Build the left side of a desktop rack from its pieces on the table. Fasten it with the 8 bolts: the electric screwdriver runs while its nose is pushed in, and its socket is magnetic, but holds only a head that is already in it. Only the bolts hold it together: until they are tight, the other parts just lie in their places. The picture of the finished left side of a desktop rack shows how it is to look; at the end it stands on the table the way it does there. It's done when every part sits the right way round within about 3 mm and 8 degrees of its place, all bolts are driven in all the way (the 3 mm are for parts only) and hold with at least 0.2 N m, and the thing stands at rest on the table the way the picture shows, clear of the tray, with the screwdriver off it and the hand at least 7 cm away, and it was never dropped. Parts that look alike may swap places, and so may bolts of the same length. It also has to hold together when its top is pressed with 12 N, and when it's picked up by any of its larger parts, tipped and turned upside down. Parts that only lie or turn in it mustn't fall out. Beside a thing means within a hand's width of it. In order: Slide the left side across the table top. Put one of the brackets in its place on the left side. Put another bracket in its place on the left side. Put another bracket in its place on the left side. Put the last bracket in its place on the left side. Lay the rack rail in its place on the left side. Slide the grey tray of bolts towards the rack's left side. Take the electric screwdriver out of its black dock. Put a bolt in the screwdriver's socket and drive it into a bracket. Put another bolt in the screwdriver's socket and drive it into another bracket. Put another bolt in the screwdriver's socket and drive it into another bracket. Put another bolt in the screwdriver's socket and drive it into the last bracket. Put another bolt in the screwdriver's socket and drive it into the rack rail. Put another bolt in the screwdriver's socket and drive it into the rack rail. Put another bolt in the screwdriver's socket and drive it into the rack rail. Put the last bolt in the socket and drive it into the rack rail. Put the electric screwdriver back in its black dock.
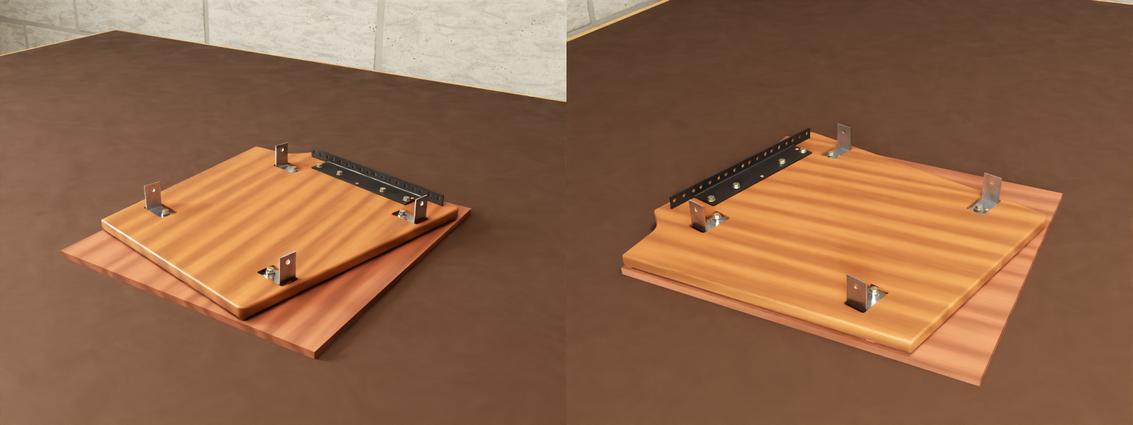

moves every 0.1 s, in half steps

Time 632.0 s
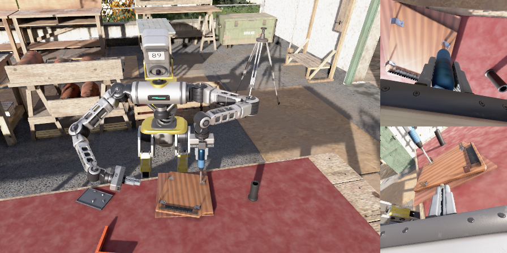C532 R444732492597525501496517402001e356697553 L516708508501600501600499501032e577656546

R547496508455486483500
R544500506473492490500
R536502504
R525502501
R515500501498500500500
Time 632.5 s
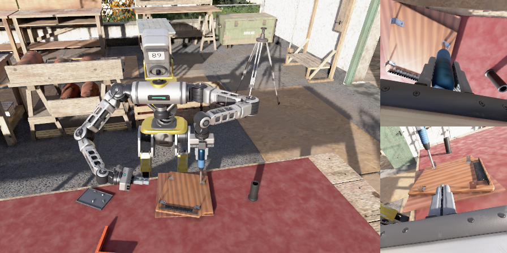C532 R453732494598519502502501400001e362703552 L516708508501600501600499501032e577656546

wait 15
L500504500
hold
L500506500
hold
L502506500
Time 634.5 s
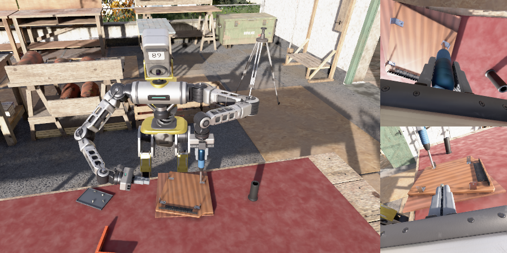C532 R454732494598519502502500400001e362704552 L516708508501600501600499501032e577656546

L502506500
L502508500
hold
hold
hold
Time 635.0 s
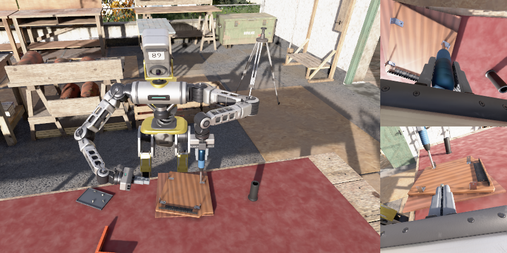C532 R454732494598519502502500400001e362704552 L517708508501600501600499501032e577656546

L500508500
hold
L500508500
hold
hold
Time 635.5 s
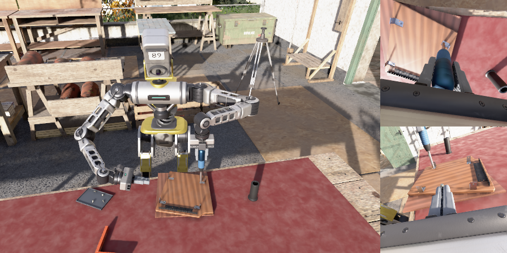C532 R454732494598519502502500400001e362704552 L517709508501600501600499502032e577656546

hold
L500508500
hold
L502508500
L502508500
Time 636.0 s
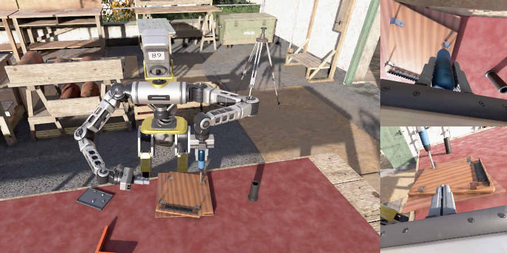C532 R454732494598519502502500400001e362704552 L517709508501600501600499501032e577656546

hold
L500510500
hold
hold
L502508500
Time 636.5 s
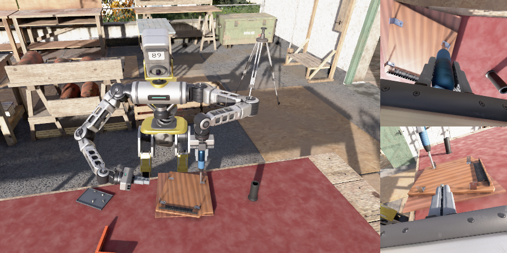C532 R454732494598519502502500400001e362704552 L517709508501600501600499502032e577657546

hold
hold
hold
hold
hold
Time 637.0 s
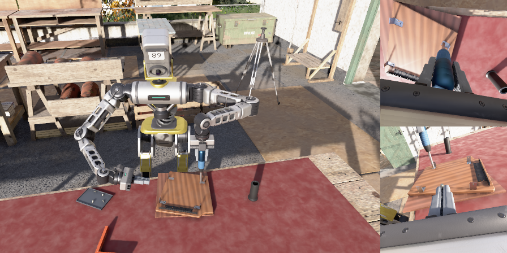C532 R454732494598519502502500400001e362704552 L517709508501600501600499502032e577657546

hold
hold
hold
hold
hold
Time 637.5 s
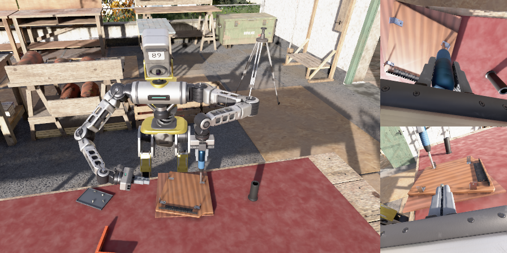C532 R454732494598519502502500400001e362704552 L517709508500600501600500502032e577657547

hold
hold
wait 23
L500502500
L500498500
L500496498
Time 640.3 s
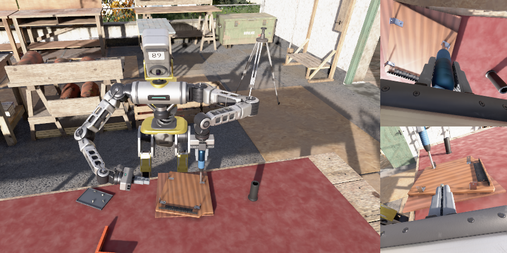C532 R454732494598519502502500400001e362704552 L517709508501600501600499502032e577656546

Le500492500
L500500500500498500500
L502498500500496500500
L502498500500494500500
L502496500
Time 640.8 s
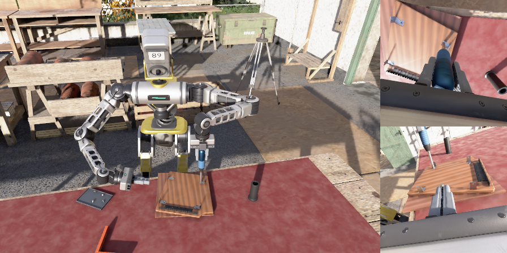C532 R454732494598519502502500400001e362704552 L517709508500600501600500504032e577656547

L500492500
L500490500
L500490500
hold
hold
hold
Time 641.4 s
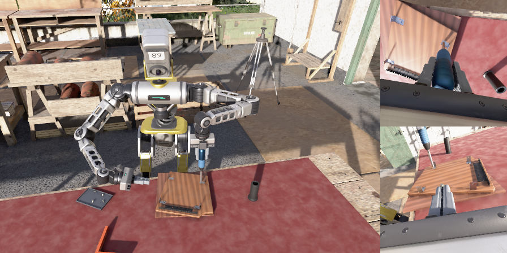C532 R454732494598519502502500400001e362703552 L517707508501600501600499505032e577655546

hold
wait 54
L498488500
L498474500500502500500
R500500500 L500462500500504500500
L500458500500506500500
